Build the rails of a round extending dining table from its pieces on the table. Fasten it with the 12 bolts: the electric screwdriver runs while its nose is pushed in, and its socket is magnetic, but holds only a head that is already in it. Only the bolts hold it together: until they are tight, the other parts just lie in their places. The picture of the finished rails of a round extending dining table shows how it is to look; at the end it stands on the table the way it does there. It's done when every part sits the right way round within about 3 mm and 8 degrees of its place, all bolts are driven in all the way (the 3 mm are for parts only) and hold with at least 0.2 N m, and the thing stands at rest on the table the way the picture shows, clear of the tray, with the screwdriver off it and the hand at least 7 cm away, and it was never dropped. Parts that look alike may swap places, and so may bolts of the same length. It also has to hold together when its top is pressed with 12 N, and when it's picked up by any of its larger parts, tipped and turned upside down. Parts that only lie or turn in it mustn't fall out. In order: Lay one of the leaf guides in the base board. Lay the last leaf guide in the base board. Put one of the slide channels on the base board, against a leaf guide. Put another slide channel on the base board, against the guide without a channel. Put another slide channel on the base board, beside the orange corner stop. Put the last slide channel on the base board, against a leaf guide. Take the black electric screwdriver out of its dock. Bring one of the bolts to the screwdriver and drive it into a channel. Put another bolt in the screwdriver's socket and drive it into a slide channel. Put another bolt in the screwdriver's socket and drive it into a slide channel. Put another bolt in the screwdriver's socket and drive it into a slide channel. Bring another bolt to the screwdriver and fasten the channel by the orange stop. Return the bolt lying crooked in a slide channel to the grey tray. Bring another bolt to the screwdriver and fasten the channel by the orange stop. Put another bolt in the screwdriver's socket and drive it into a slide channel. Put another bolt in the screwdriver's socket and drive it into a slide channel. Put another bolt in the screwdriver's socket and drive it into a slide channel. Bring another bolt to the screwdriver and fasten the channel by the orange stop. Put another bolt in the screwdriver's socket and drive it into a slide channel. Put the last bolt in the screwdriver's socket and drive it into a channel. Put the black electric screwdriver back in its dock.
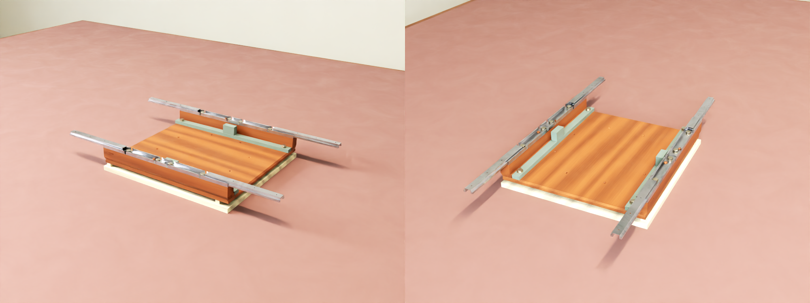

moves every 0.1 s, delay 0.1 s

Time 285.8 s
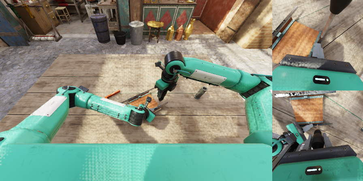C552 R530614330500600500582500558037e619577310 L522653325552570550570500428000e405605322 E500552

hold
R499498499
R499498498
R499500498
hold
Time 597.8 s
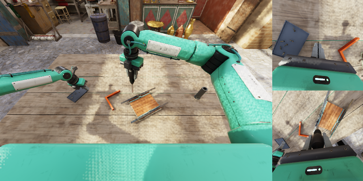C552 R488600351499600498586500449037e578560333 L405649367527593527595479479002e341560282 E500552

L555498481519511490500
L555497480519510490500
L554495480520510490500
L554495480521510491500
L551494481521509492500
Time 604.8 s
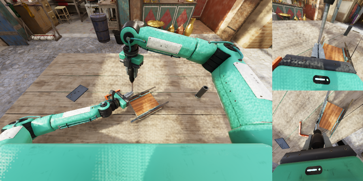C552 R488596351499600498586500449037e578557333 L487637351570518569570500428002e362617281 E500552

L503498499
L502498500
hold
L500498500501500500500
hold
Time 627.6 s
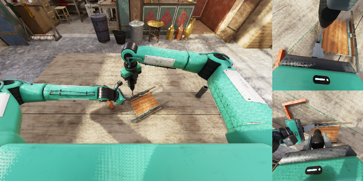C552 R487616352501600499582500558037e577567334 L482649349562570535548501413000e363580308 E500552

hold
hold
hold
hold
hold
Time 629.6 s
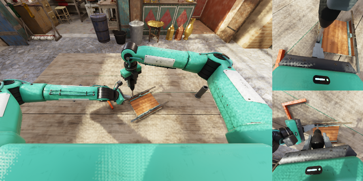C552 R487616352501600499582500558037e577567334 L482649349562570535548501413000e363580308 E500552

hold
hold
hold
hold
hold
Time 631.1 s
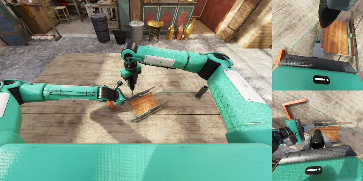C552 R487616352501600499582500558037e577567334 L482649349562570535548501413000e363580308 E500552

hold
hold
hold
hold
hold
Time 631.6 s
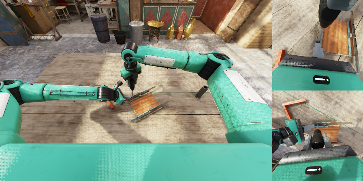C552 R487616352501600499582500558037e577567334 L482649349562570535548501413000e363580308 E500552

hold
hold
hold
hold
hold
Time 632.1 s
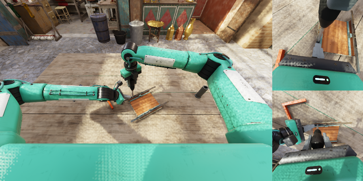C552 R487616352501600499582500558037e577567334 L482649349562570535548501413000e363580308 E500552

hold
hold
hold
hold
hold
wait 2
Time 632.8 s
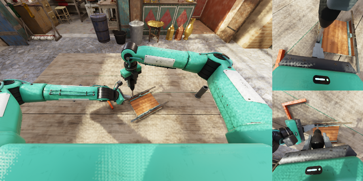C552 R487616352501600499582500558037e577567334 L482649349562570535548501413000e363580308 E500552

hold
hold
hold
hold
hold
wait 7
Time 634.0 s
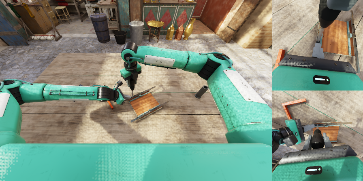C552 R487616352501600499582500558037e577567334 L482649349562570535548501413000e363580308 E500552

hold
hold
hold
hold
hold
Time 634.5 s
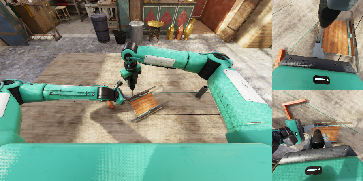C552 R487616352501600499582500558037e577567334 L482649349562570535548501413000e363580308 E500552

hold
hold
hold
hold
hold
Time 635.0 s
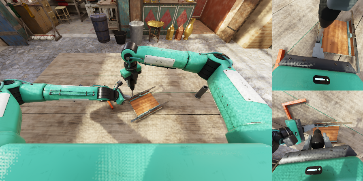C552 R487616352501600499582500558037e577567334 L482649349562570535548501413000e363580308 E500552

hold
hold
hold
hold
hold
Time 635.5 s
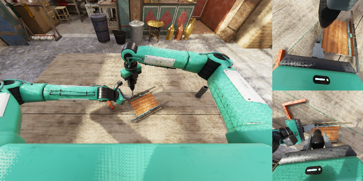C552 R487616352501600499582500558037e577567334 L482649349562570535548501413000e363580308 E500552

hold
hold
hold
hold
hold
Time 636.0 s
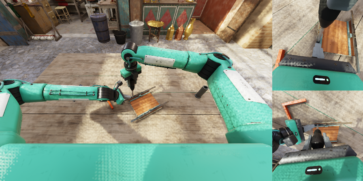C552 R487616352501600499582500558037e577567334 L482649349562570535548501413000e363580308 E500552

hold
hold
hold
hold
hold
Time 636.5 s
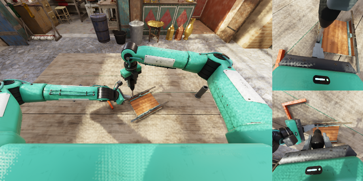C552 R487616352501600499582500558037e577567334 L482649349562570535548501413000e363580308 E500552

hold
hold
hold
hold
hold
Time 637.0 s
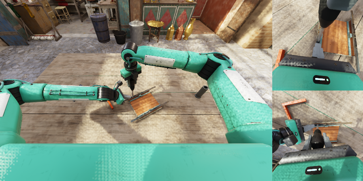C552 R487616352501600499582500558037e577567334 L482649349562570535548501413000e363580308 E500552

hold
hold
hold
hold
hold
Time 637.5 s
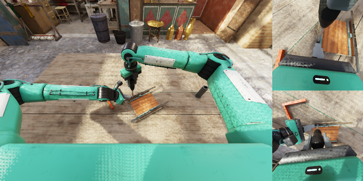C552 R487616352501600499582500558037e577567334 L482649349562570535548501413000e363580308 E500552

hold
hold
hold
hold
hold
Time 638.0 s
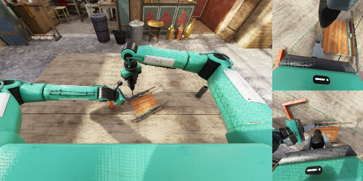C552 R487616352501600499582500558037e577567334 L482649349562570535548501413000e363580308 E500552

hold
hold
hold
hold
hold
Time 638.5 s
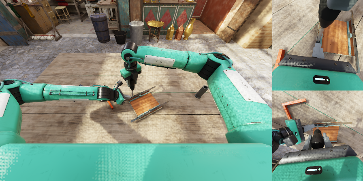C552 R487616352501600499582500558037e577567334 L482649349562570535548501413000e363580308 E500552

hold
hold
hold
hold
hold
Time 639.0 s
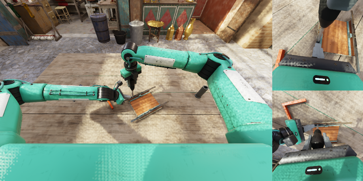C552 R487616352501600499582500558037e577567334 L482649349562570535548501413000e363580308 E500552

hold
hold
hold
hold
hold
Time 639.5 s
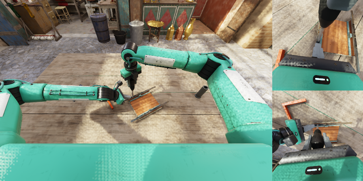C552 R487616352501600499582500558037e577567334 L482649349562570535548501413000e363580308 E500552

hold
hold
hold
hold
hold
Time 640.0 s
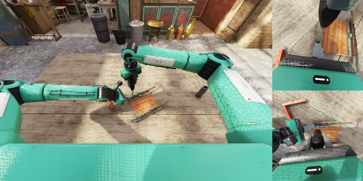C552 R487616352501600499582500558037e577567334 L482649349562570535548501413000e363580308 E500552

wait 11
R501502500
R501499500
R502495499
R502492499
R502487499
R503477499500501500500
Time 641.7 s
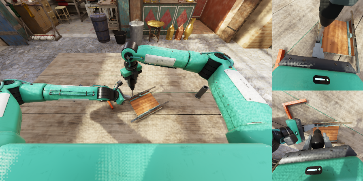C552 R487615352501600499582500558037e578567333 L482648349562570535548500412000e363579308 E500552

R507473498500503500500
R522479496500509500500
R538488493500515500500
R547495490500518500500
R547497490500518500500
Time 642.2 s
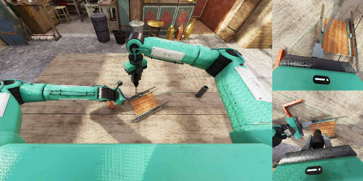C552 R496605350501600499588500547037e586562331 L482648349562570535548500412000e363580308 E500552

R546498489499519500500
R546499489499519500500
R546500488500519500500
R543502489500518500500
R534509492500514499500
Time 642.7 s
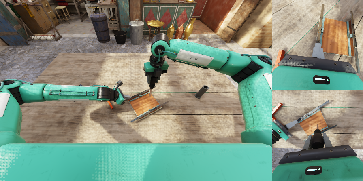C552 R520605344500600499599501515037e609563320 L482648349562570535548501412000e363580308 E500552

R522517495499509499500
R511524497499505500500
R504525499500502500500
R501522500
R500515500
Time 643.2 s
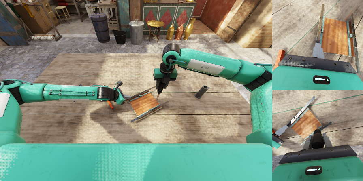C552 R531614342500600498600500499037e618568313 L482648349562570535548501412000e363580308 E500552

R500509499
R500504499
R500502499
R500502499
hold
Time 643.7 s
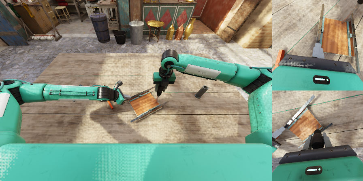C552 R531620342500600498600500499037e618571313 L482649349562570535548501413000e363580308 E500552

R500502500
hold
hold
hold
hold
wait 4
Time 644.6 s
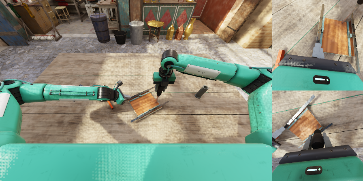C552 R531620342500600498600500499037e618571313 L482649349562570535548501413000e363580308 E500552

L500502499
L501495500500500501500
L498486498501500500500
L491478494
L485475490499499500500
L483475489495495499500
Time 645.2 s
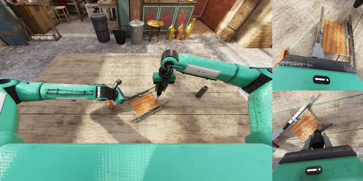C552 R531620342500600498600500499037e618571312 L480644348562570535549501413000e360576307 E500552

L487481493488488497500
L496492499478478495500
L503498503472470494514
L505502505469465494506
L505502505470462494500
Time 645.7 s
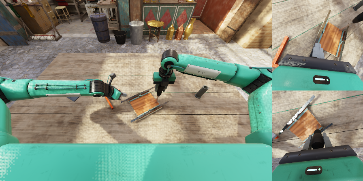C552 R531620342500600498600500499037e618571313 L476636346557576532571475434008e358572305 E500552

L505502505471461495505
L505501505473460495506
L505501506474459496500
L505501505475459497500e518506514
L504501505476458498500
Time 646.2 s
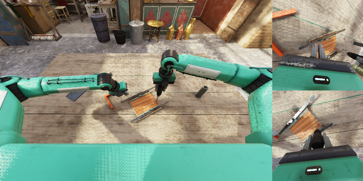C552 R531620342500600498600500499037e618571312 L479638350542588524585453523006e368579313 E500552

L504501505478458498503
L505501505479457499500
L505500506480455500500
L505501506482454501500e522505513
L504501505484455502503
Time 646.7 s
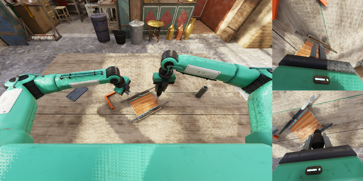C552 R531620342500600498600500499037e618571312 L481639353528595515536475590008e378583319 E500552

L504501505485454503500
L504501505486453503500
L504500505488453504500e523504511
L504500505489453505500
L504499506491453506500
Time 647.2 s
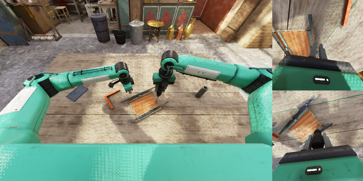C552 R531621342500600498600500499037e618571312 L483640355514599507464498593011e387586323 E500552

L507501505493457506503
L512504504495465505500
L518507502497475504500
L522509501499487502500e527504508
L524510500
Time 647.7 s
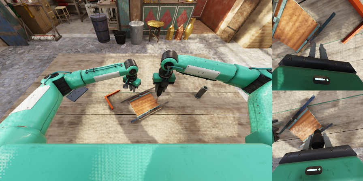C552 R531621342500600498600500499037e618571312 L488642358501600500412501548014e400589327 E500552

L521508500
L516506499
L507503499
L501500499500500500500
L499499499
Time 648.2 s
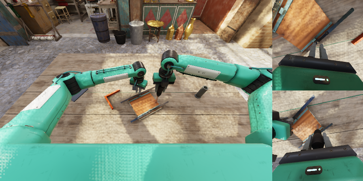C552 R530620342500600498600500499037e618571312 L498645358500600500411500545014e409590329 E500552

hold
hold
hold
hold
hold
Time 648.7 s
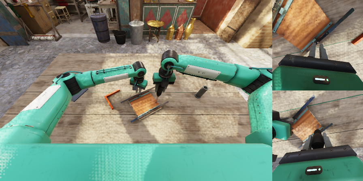C552 R531620342500600498600500499037e618571312 L498645358500600500411500545014e409590329 E500552

hold
hold
hold
hold
hold
hold
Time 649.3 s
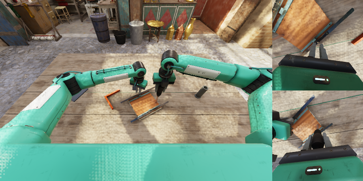C552 R531620342500600498600500499037e618571312 L498645358500600500411500545014e409590329 E500552

hold
hold
hold
hold
hold
hold
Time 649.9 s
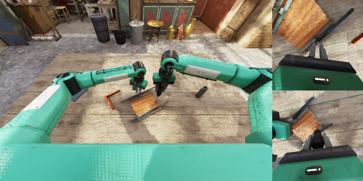C552 R531620342500600498600500499037e618571312 L498645358500600500411500545014e409590329 E500552

hold
hold
hold
hold
hold
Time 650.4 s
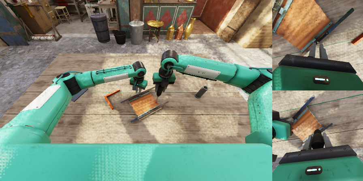C552 R531620342500600498600500499037e618571312 L498645358500600500411500545014e409590329 E500552

hold
hold
hold
hold
hold
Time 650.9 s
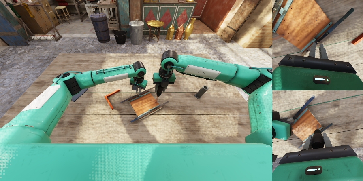C552 R531620342500600498600500499037e618571312 L498645358500600500411500545014e409590329 E500552

hold
hold
hold
hold
hold
